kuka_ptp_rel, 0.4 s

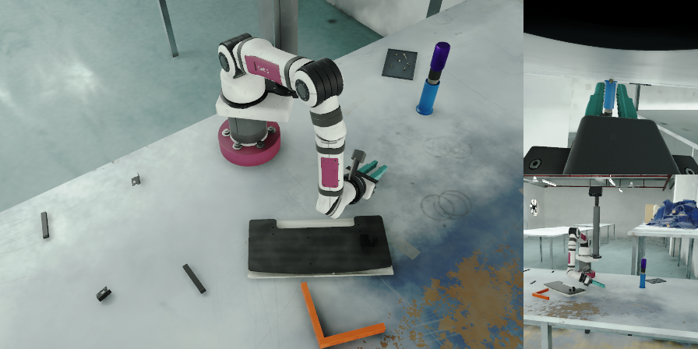R joints -45 66 107 45 83 -17, 47 348 19, -82 42 -38, -45 -89 0, 16. Camera 812 264 857, -63 -18 -76, -21 98 -6

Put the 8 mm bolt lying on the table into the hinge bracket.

PTP_REL {A1 -0.25, A2 0.31, A3 -0.01, A4 0.40, A5 -0.16, A6 -0.22}
